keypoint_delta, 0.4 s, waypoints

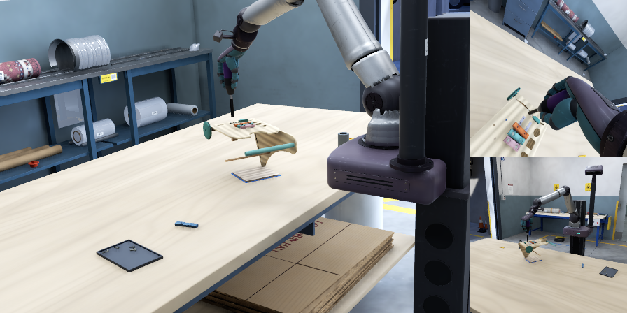R -39 322 1921, 1 100 2, -58 -1 81, 26, tips 15 25 124, 21 66 125, 3 66 125, -12 61 122, -28 62 109. Base. Camera 622, -2 28 96, 100 6 0

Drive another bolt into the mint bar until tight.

R494498514492500512508500488t503534487i499479493m501490496r500501500l500501500 B500500500
